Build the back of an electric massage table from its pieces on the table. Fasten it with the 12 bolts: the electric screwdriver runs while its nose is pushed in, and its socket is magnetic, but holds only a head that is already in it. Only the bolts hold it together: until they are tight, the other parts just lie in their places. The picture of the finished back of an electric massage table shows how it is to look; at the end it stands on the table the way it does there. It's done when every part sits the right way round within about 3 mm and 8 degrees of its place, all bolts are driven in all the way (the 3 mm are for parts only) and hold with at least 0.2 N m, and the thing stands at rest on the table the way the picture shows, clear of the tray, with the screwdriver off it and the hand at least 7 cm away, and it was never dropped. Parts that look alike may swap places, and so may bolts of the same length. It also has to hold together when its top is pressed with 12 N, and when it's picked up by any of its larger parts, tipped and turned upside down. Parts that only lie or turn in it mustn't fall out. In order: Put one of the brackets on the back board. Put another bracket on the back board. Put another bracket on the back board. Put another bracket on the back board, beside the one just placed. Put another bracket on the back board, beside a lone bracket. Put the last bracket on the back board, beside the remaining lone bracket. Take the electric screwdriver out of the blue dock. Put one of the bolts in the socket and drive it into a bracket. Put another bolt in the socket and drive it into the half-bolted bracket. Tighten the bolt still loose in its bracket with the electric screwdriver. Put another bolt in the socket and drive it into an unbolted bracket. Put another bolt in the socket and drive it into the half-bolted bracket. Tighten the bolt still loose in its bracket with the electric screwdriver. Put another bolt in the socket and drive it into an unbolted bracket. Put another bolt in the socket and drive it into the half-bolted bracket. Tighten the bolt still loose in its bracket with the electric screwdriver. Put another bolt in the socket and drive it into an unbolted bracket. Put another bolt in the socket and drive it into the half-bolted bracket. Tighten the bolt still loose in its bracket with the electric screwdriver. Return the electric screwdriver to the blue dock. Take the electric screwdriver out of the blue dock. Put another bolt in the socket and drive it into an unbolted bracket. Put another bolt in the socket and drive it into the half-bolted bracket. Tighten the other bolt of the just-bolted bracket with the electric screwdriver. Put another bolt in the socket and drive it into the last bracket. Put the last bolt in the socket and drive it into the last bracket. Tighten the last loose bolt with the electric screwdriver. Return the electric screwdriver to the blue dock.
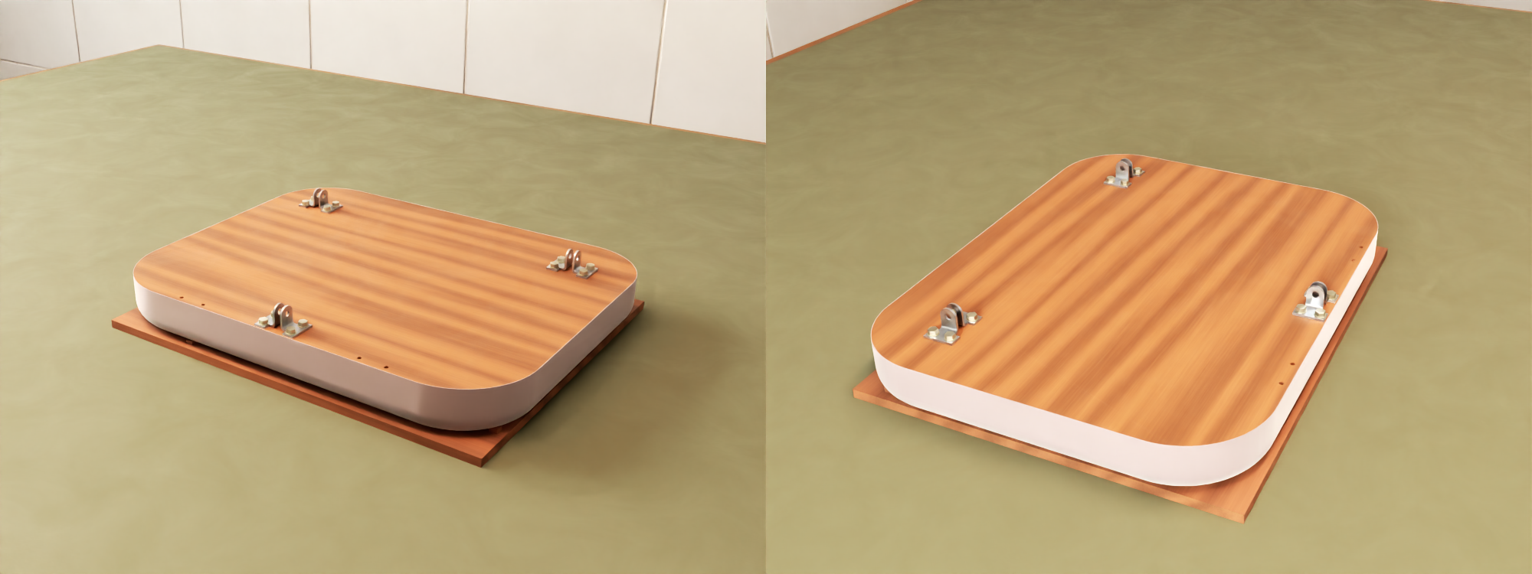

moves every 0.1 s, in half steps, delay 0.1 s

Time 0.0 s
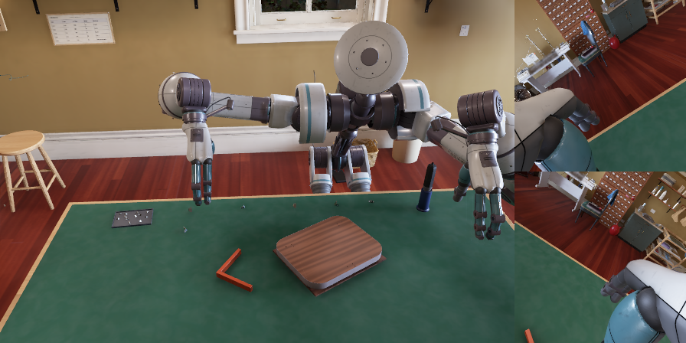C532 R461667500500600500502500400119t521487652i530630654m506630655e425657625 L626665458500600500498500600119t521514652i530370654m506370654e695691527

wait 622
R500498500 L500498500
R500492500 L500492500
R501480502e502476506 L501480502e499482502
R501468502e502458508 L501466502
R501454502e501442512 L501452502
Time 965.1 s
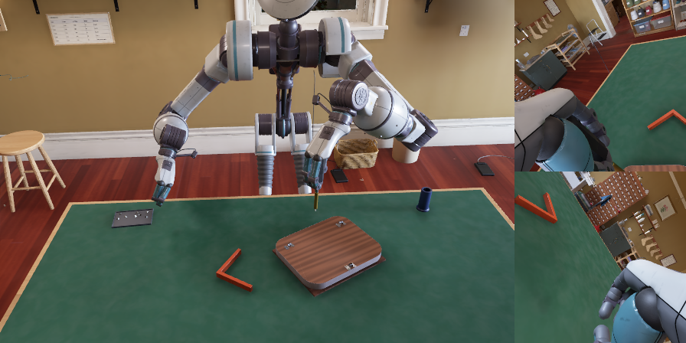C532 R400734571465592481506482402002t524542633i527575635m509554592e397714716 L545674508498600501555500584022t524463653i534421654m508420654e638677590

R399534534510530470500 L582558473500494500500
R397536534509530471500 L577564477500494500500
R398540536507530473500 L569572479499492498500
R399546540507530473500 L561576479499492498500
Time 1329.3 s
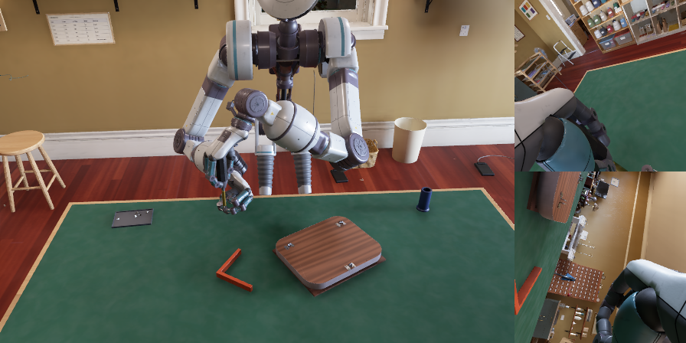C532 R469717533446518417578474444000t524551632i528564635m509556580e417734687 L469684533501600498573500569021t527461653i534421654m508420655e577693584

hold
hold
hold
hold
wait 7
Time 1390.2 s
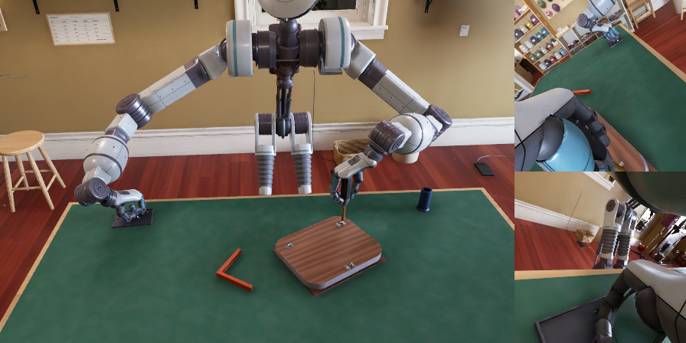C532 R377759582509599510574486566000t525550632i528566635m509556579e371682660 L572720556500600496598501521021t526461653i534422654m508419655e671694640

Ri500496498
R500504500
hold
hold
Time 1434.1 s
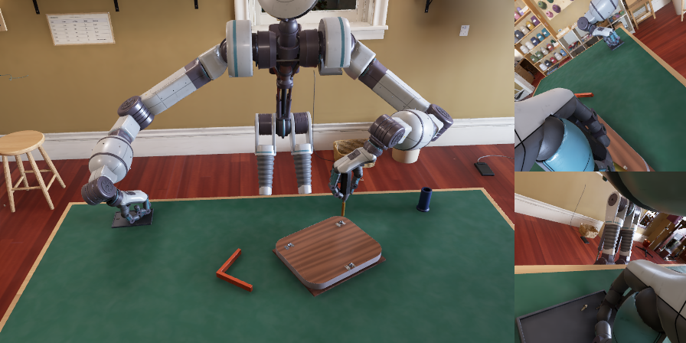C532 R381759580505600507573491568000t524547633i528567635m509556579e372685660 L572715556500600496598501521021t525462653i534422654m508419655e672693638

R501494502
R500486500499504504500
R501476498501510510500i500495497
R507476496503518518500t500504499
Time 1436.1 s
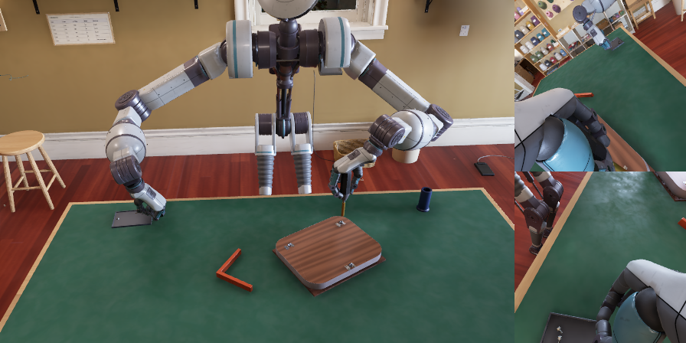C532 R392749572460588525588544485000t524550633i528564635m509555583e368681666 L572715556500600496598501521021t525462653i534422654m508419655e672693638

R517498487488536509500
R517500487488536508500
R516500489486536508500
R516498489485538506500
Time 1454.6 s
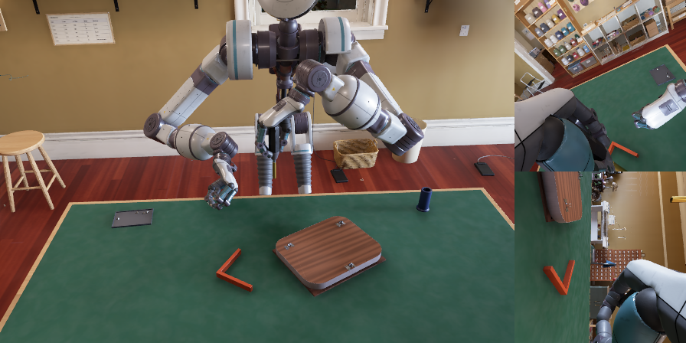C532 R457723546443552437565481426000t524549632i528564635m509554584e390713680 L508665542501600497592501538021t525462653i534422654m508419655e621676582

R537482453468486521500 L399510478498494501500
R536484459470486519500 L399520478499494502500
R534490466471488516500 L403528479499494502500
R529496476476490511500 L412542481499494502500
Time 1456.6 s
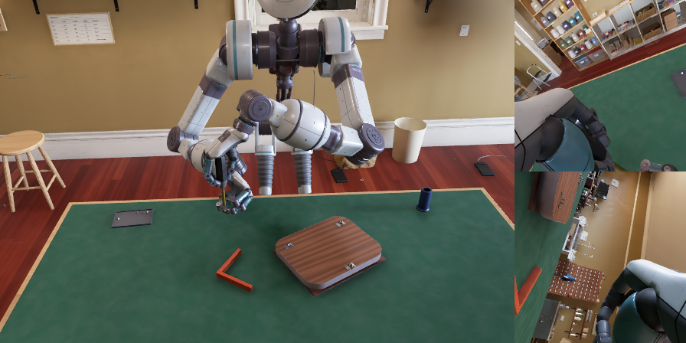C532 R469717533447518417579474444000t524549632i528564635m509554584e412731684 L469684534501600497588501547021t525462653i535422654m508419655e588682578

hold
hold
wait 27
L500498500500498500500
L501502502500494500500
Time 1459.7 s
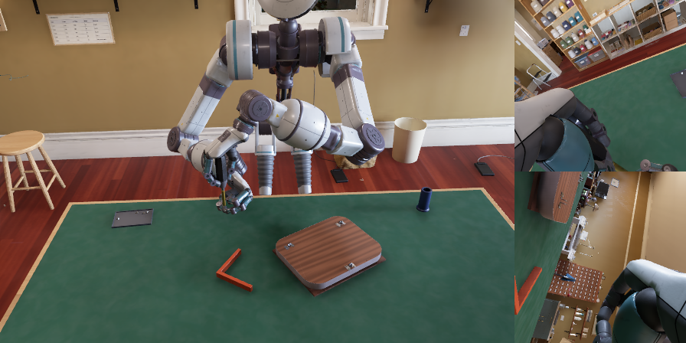C532 R469717533447518417579474444000t524549632i528564635m509554584e412731684 L469684534501600497588501547021t525462653i535422654m508419655e588682578

L501508504498490501500
L504514505498486501500
L504516505500484500500
R502498499 L501512504500488500500
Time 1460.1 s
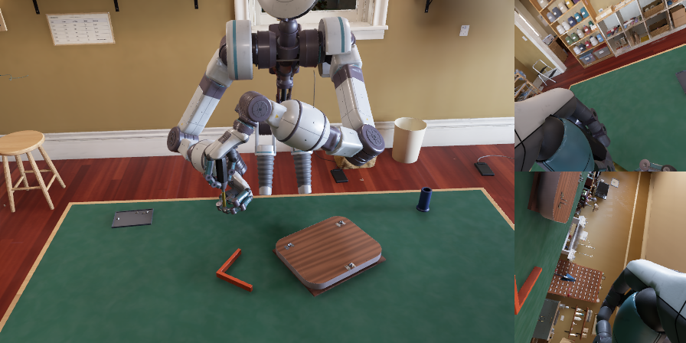C532 R469717533447518417579474444000t524549632i528564635m509554584e412731684 L470686534501600496584501554021t525462653i535422654m508419655e588685579

L500508500500492500500
R500498500 L500504500t501475491
L500502500
hold
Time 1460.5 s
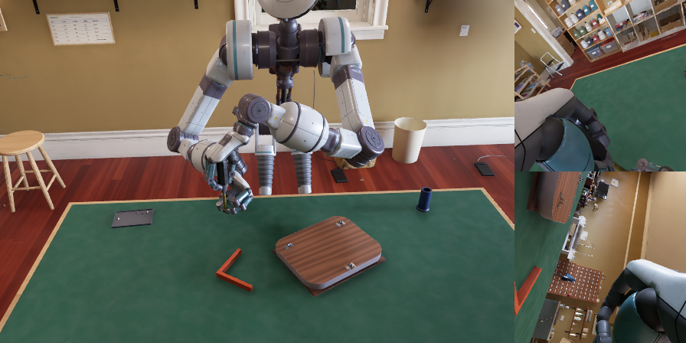C532 R469717533447518417579474444000t524549632i528564635m509554584e411731684 L470688535501600497581501558021t525462653i535422654m508419655e588686580

L500500500499498498500
L502500499500492500500
L501500502500488500500
L501500502500486500500
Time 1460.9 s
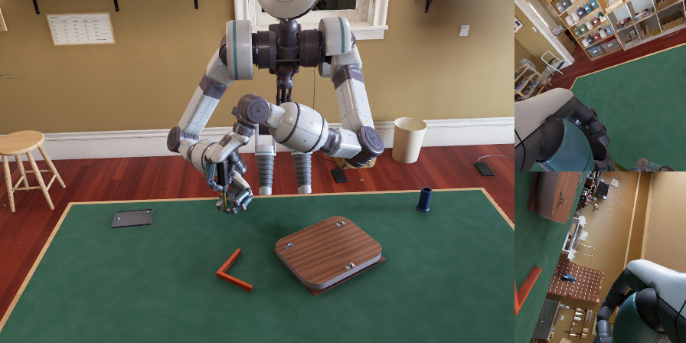C532 R469717533447518417579474444000t524549632i528564635m509554584e412731684 L470689534501600497579501561021t526462653i535422654m508419655e588686580

L499498502
L499498502500502500500
L499498502500512500500
L500500500500520500500
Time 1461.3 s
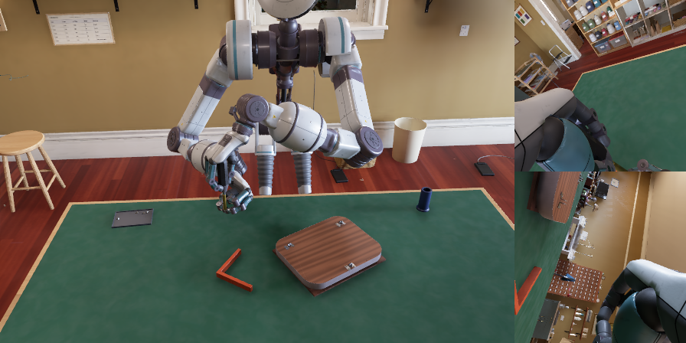C532 R469717533447518417579474444000t524549632i528564635m509554584e412731684 L469689535501600497577501563021t526462653i535422654m508419655e588686580

L499500498500524500500
L501500498500522500500
L503498497500512500500
L502498499500500500500t500475491
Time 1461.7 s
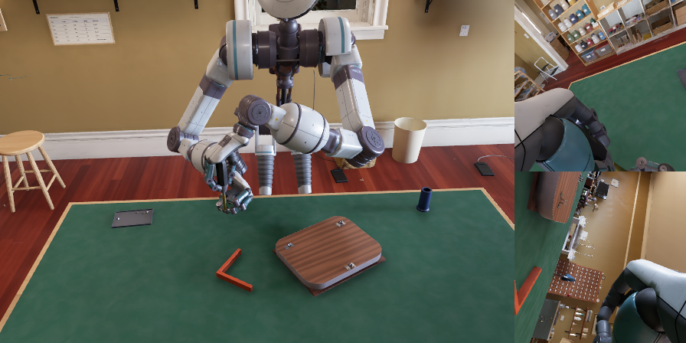C532 R469717533447518417579474444000t524549632i528564635m509554584e412731684 L469689535501600496585501552021t526462653i535422654m508419655e589685579

Rt500503499i501497498m500501498 L501498502500490500500
Rt500504499i501496498m500501497 L499500502500486500500
L499498502500488500500
Rt500502500i500498499
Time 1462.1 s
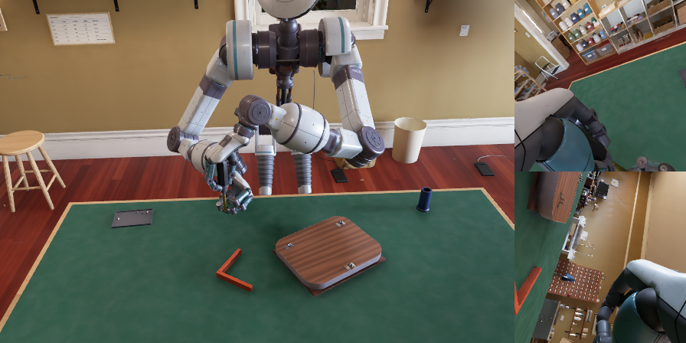C532 R469717533447518417579474444000t524549633i528564635m509555582e412731684 L470689535501600496583501555021t526462653i535422654m508419655e588686580

Rt500502499m500500501 L500496500500498500500
L502494499
Rm500499502 L500490500
L500484500
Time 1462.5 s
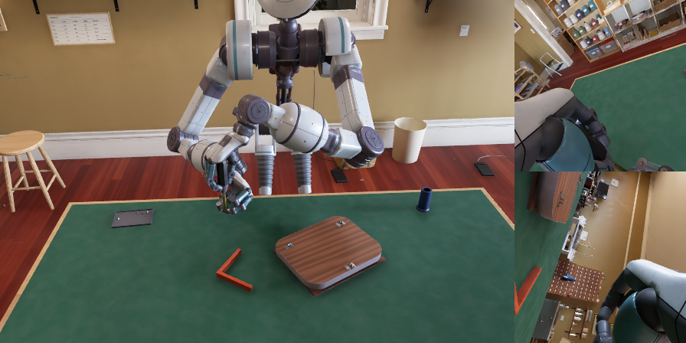C532 R469717533447517417579474444000t524549633i528565635m509555581e411731684 L470689535501600496582501558021t526462653i535422654m508419655e588686580

Ri501497498 L499480498
R500502500t501503499i500498499 L499480498
Ri500497499m500501499 L499482498
Rt501504498m500501498 L499486498
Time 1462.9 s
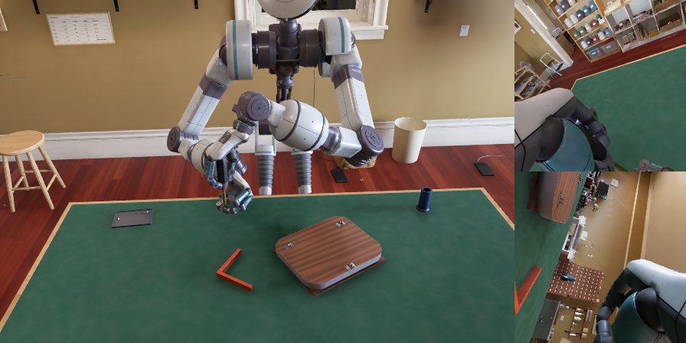C532 R469717533447518417579474444000t524550633i528563634m509554583e412731684 L470686534501600496582501558021t526462653i535422654m508419655e587684579

Rm500501497 L499490498
Rt501504498
hold
hold
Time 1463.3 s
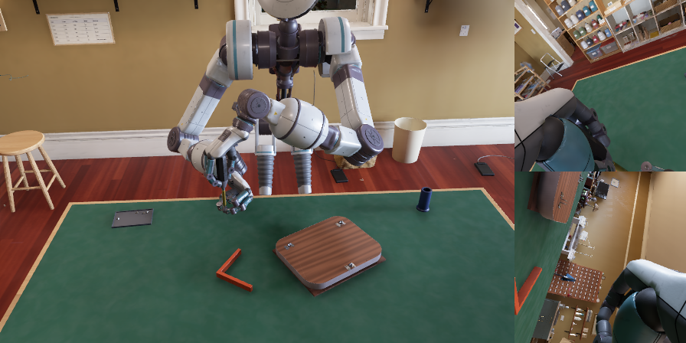C532 R469717533447518417579474444000t524550633i528563634m509556580e412731684 L469684534501600497582501558021t526462653i535422654m508419655e587683578

hold
Le449560533
hold
hold
hold
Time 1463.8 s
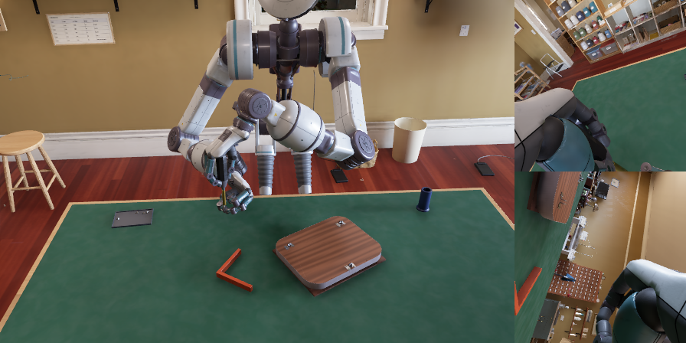C532 R469717533447518417579474444000t524550633i528563634m509556580e412731684 L469684534501600497582501558021t525462653i535422654m508419655e581691582

hold
hold
hold
hold
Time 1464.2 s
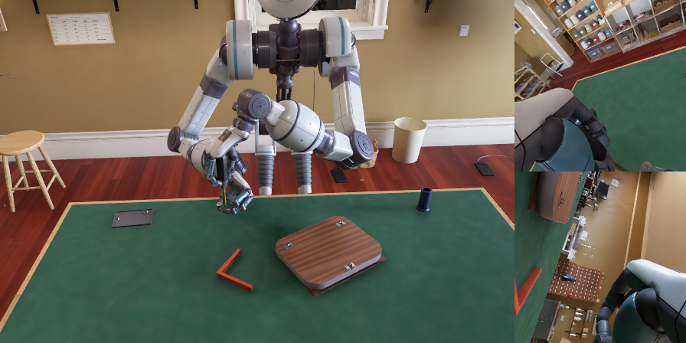C532 R469717533447518417579474444000t524550633i528563634m509556580e412731684 L470684534501600496582501558021t526462653i535422654m508419655e581691582

hold
hold
hold
hold
hold
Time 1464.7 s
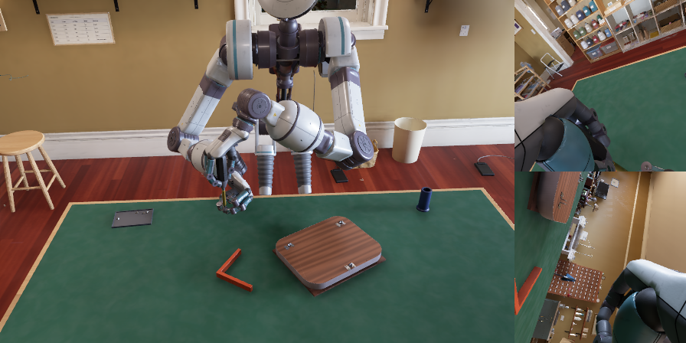C532 R469717533447518417579474444000t524550633i528563634m509556580e412731684 L469684534501600496582501558021t526462653i535422654m508419655e581691582

hold
hold
hold
hold
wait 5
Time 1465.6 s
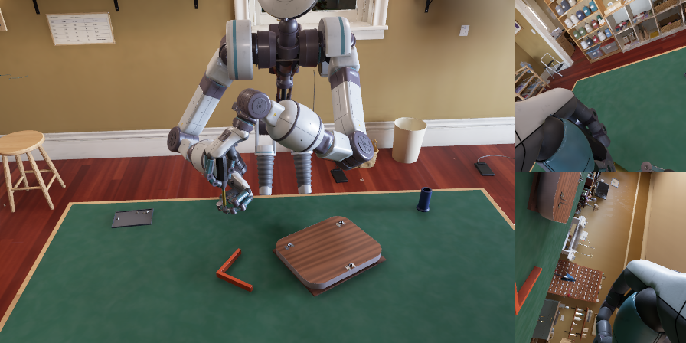C532 R469717533447518417579474444000t524550633i528563634m509556580e412731684 L469684534501600496582501558021t526462653i535422654m508419655e581691582

hold
hold
hold
hold
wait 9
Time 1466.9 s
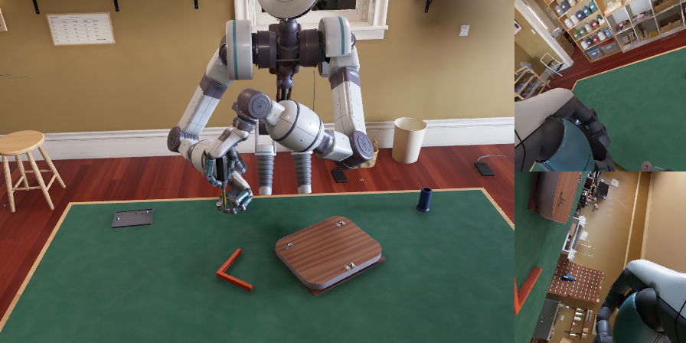C532 R469717533447518417579474444000t524550633i528563634m509556580e412731684 L469684534501600496582501558021t526462653i535422654m508419655e581691582

hold
hold
hold
hold
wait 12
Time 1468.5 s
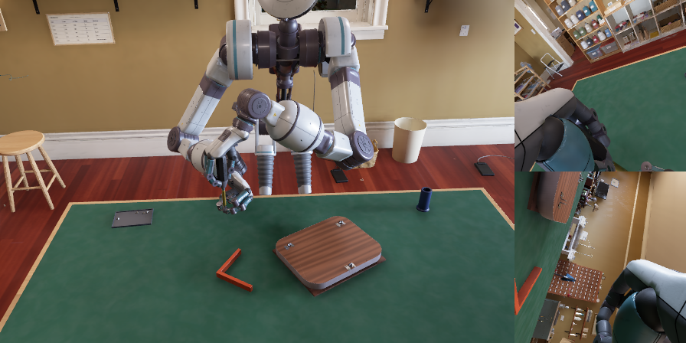C532 R469717533447518417579474444000t524550633i528563634m509556580e412731684 L469684534501600496582501558021t526462653i535422654m508419655e581691582

hold
hold
hold
hold
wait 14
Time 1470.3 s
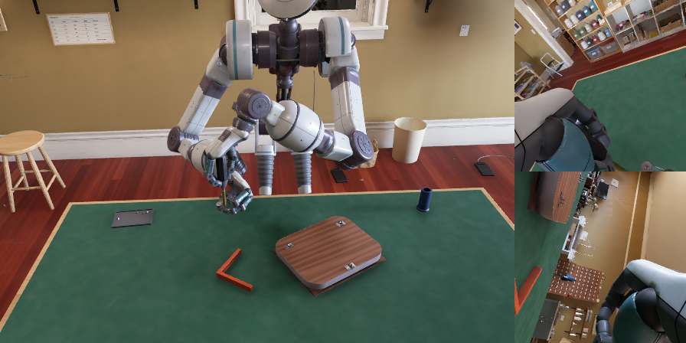C532 R469717533447518417579474444000t524550633i528563634m509556580e412731684 L469684534501600496582501558021t526462653i535422654m508419655e581691582

hold
hold
hold
hold
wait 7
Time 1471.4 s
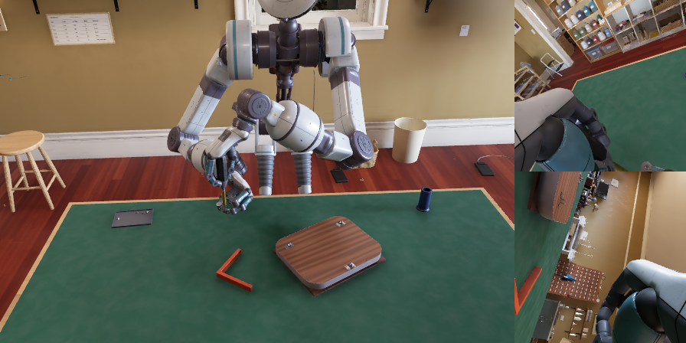C532 R469717533447518417579474444000t524550633i528563634m509556580e412731684 L469684534501600496582501558021t526462653i535422654m508419655e581691582

hold
hold
hold
hold
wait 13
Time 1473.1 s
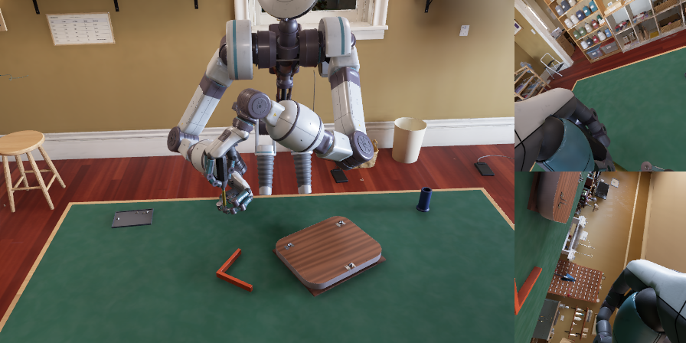C532 R469717533447518417579474444000t524550633i528563634m509556580e412731684 L469684534501600496582501558021t526462653i535422654m508419655e581691582

hold
hold
hold
hold
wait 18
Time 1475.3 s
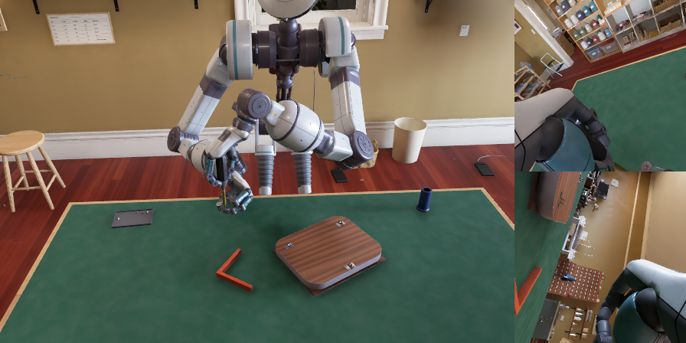C532 R469717533447518417579474444000t524550633i528563634m509556580e412731684 L469684534501600496582501558021t526462653i535422654m508419655e581691582

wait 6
Lt500474491
hold
hold
hold
hold
hold
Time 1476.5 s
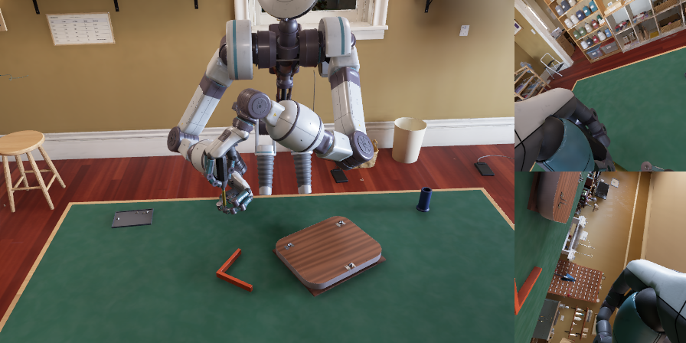C532 R469717533447518417579474444000t524550633i528563634m509556580e412731684 L469684534501600496582501558021t525462653i535422654m508419655e581691582

hold
hold
hold
hold
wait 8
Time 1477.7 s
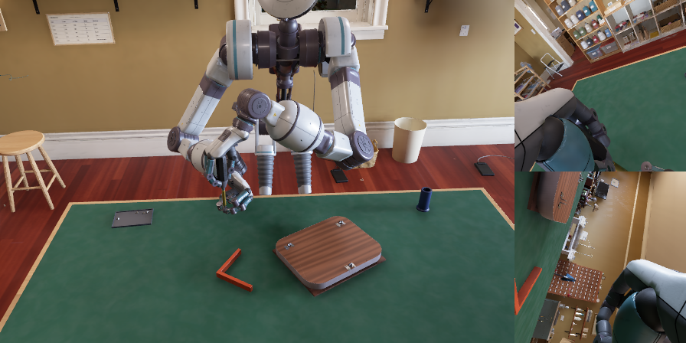C532 R469717533447518417579474444000t524550633i528563634m509556580e412731684 L469684534501600496582501558021t525462653i535422654m508419655e581691582

hold
hold
hold
hold
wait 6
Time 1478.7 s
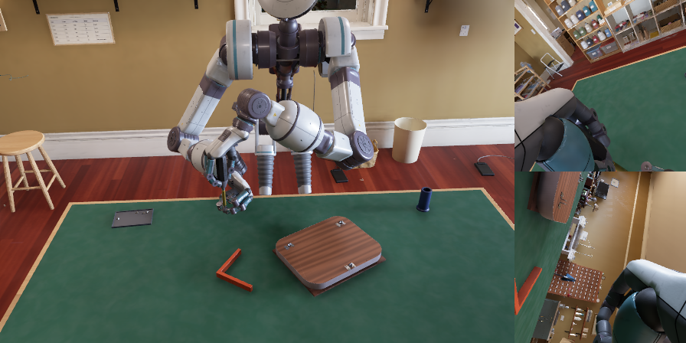C532 R469717533447518417579474444000t524550633i528563634m509556580e412731684 L469684534501600496582501558021t525462653i535422654m508419655e581691582

hold
hold
hold
hold
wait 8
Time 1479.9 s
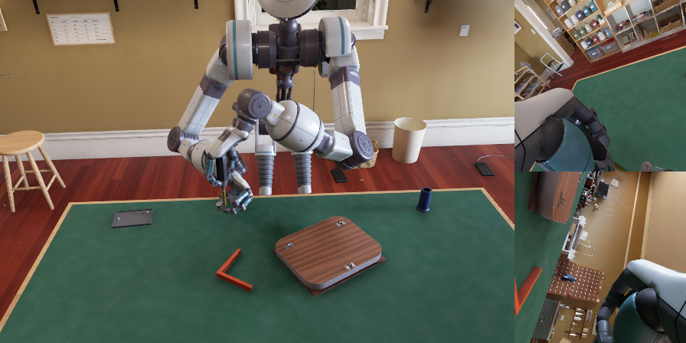C532 R469717533447518417579474444000t524550633i528563634m509556580e412731684 L469684534501600496582501558021t525462653i535422654m508419655e581691582

hold
hold
hold
hold
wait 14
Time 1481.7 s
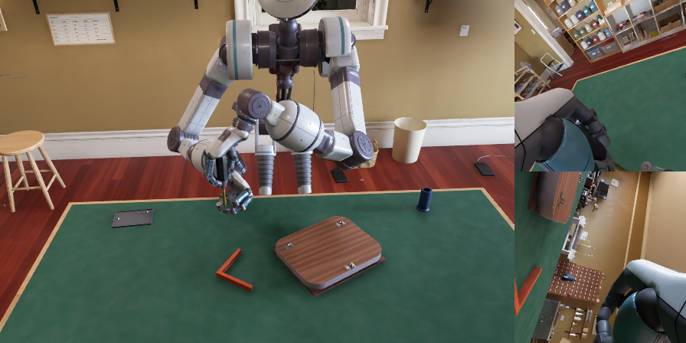C532 R469717533447518417579474444000t524550633i528563634m509556580e412731684 L469684534501600496582501558021t525462653i535422654m508419655e581691582

hold
hold
hold
hold
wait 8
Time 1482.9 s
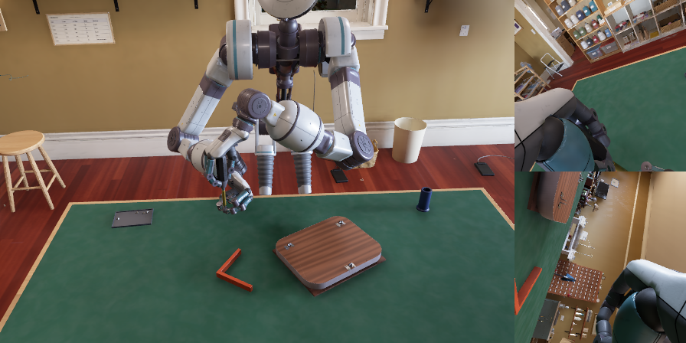C532 R469717533447518417579474444000t524550633i528563634m509556580e412731684 L469684534501600496582501558021t525462653i535422654m508419655e581691582

hold
hold
hold
hold
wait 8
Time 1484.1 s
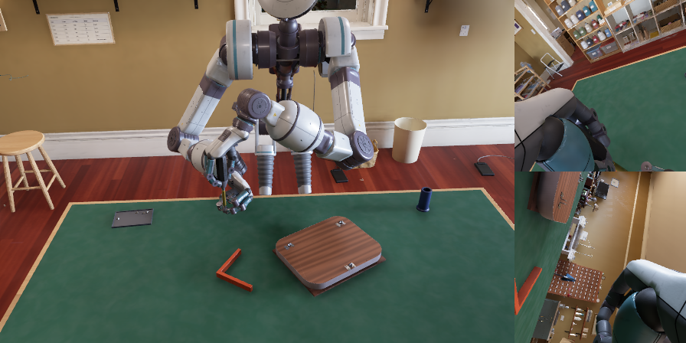C532 R469717533447518417579474444000t524550633i528563634m509556580e412731684 L469684534501600496582501558021t525462653i535422654m508419655e581691582

hold
hold
hold
hold
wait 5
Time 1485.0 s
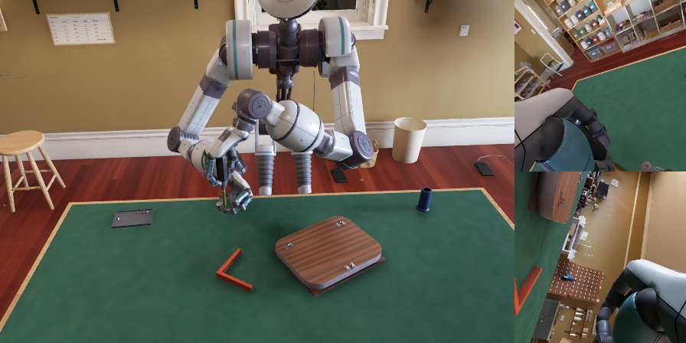C532 R469717533447518417579474444000t524550633i528563634m509556580e412731684 L469684534501600496582501558021t525462653i535422654m508419655e581691582

hold
hold
hold
hold
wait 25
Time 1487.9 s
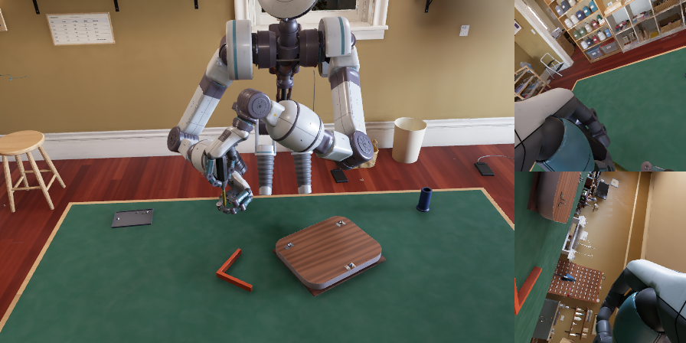C532 R469717533447518417579474444000t524550633i528563634m509556580e412731684 L469684534501600496582501558021t525462653i535422654m508419655e581691582

hold
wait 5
Li497511497
hold
hold
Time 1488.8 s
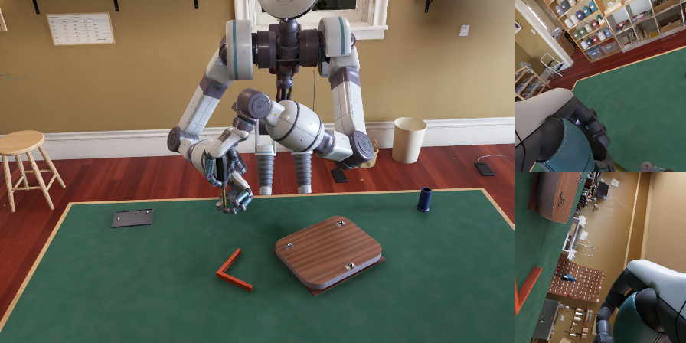C532 R469717533447518417579474444000t524550633i528563634m509556580e412731684 L469684534501600496582501558021t525462653i534422654m508419655e581691582

hold
hold
hold
hold
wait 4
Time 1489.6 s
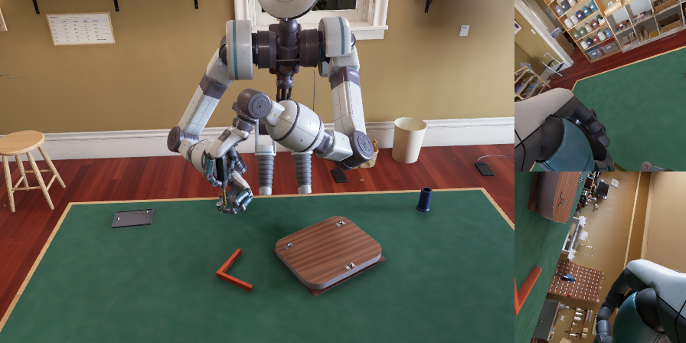C532 R469717533447518417579474444000t524550633i528563634m509556580e412731684 L469684534501600496582501558021t525462653i534422654m508419655e581691582

hold
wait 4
Lt499474491
hold
hold
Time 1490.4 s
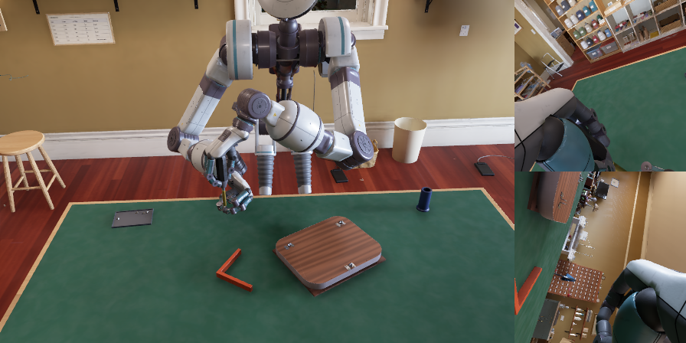C532 R469717533447518417579474444000t524550633i528563634m509556580e412731684 L469684534501600496582501558021t525462653i534422654m508419655e581691582

hold
hold
hold
hold
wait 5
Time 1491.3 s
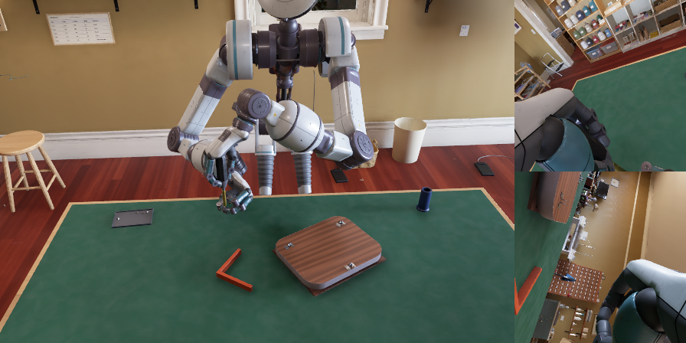C532 R469717533447518417579474444000t524550633i528563634m509556580e412731684 L469684534501600496582501558021t525462653i534422654m508419655e581691582

hold
hold
hold
hold
Lt500474491
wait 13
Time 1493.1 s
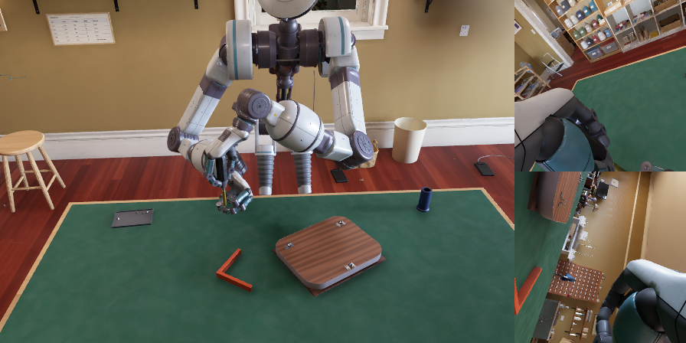C532 R469717533447518417579474444000t524550633i528563634m509556580e412731684 L469684534501600496582501558021t525462653i534422654m508419655e581691582

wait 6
Li498512496
hold
hold
hold
hold
hold
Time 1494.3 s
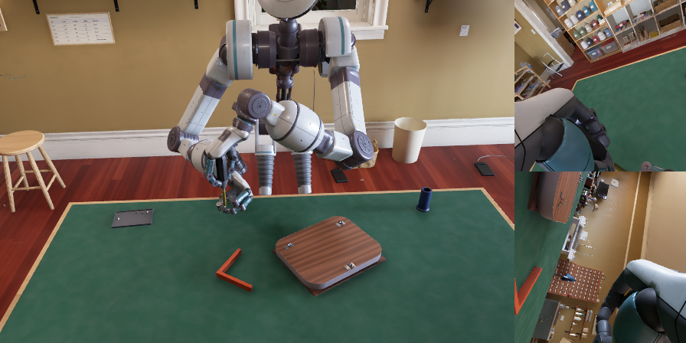C532 R469717533447518417579474444000t524550633i528563634m509556580e412731684 L469684534501600496582501558021t525462653i534422654m508419655e581691582

hold
hold
hold
hold
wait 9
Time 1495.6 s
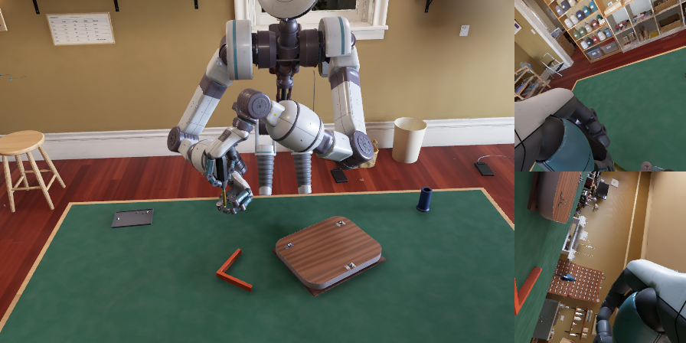C532 R469717533447518417579474444000t524550633i528563634m509556580e412731684 L469684534501600496582501558021t525462653i534422654m508419655e581691582

hold
hold
hold
hold
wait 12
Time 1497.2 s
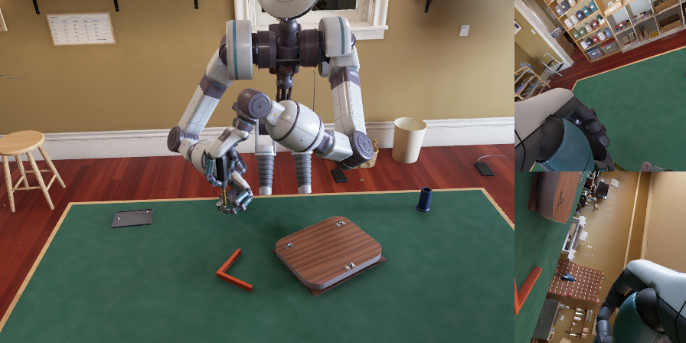C532 R469717533447518417579474444000t524550633i528563634m509556580e412731684 L469684534501600496582501558021t525462653i534422654m508419655e581691582

hold
hold
hold
Lt501474491
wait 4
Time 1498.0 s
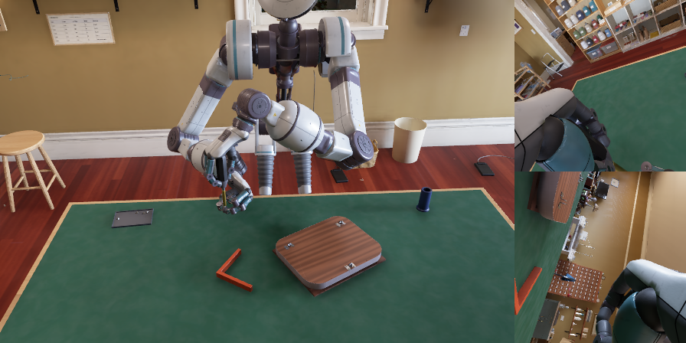C532 R469717533447518417579474444000t524550633i528563634m509556580e412731684 L469684534501600496582501558021t525462653i534422654m508419655e581691582

hold
hold
hold
hold
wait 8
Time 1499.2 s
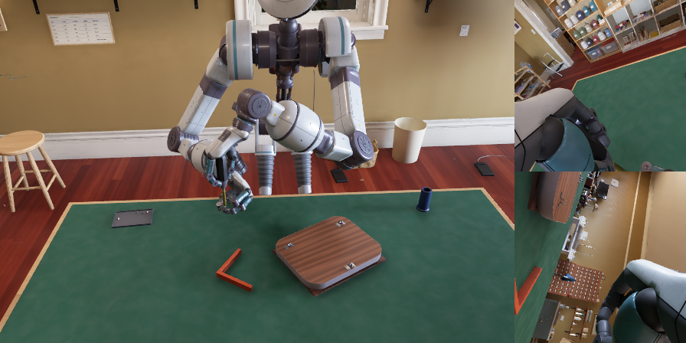C532 R469717533447518417579474444000t524550633i528563634m509556580e412731684 L469684534501600496582501558021t525462653i534422654m508419655e581691582

hold
hold
hold
hold
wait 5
